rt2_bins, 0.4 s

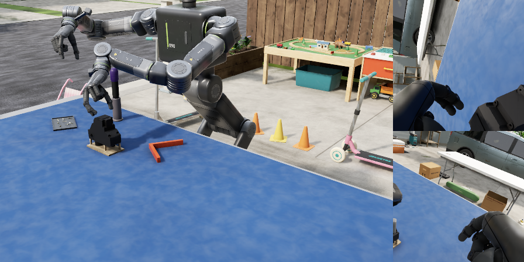R 478 -248 1054, 9 41 -91, 95 25 21, 47, tips 15 4 124, 15 89 125, 6 43 74, -10 40 66, -21 39 59. L 565 68 919, -1 57 -82, -100 -1 0, 60, tips 15 -9 125, 24 -85 126, 7 -85 126, -10 -40 66, -22 -39 59. Base. Camera 1425 1290 1423, -69 -61 -38, -66 75 0

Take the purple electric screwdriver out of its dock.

0 127 129 129 128 128 128 130 128 128 128 128 128 128 128 128 128 128 128 128 128 128 128 127 129 129 128 128 128 93 128 128 128 128 128 128 128 128 128 128 128 128 128 128 128 131 124 128
